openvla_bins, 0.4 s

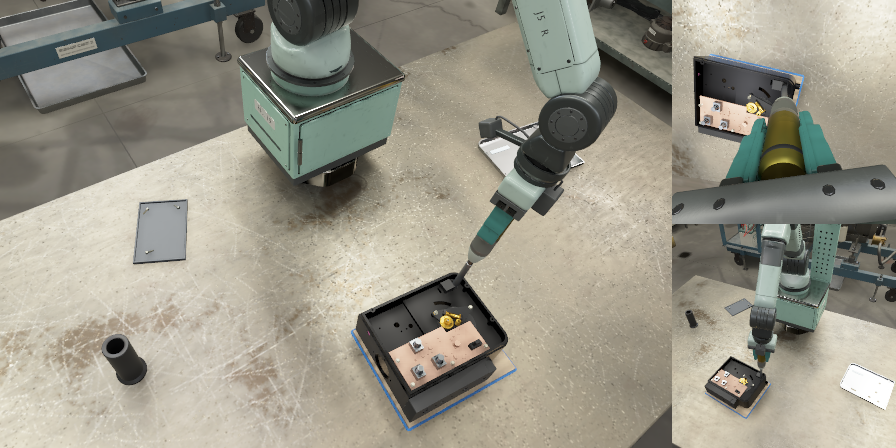R 245 4 775, -21 62 76, 62 -52 59, 33. Camera 829, 8 -60 -80

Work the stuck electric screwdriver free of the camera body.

128 128 127 128 128 128 2
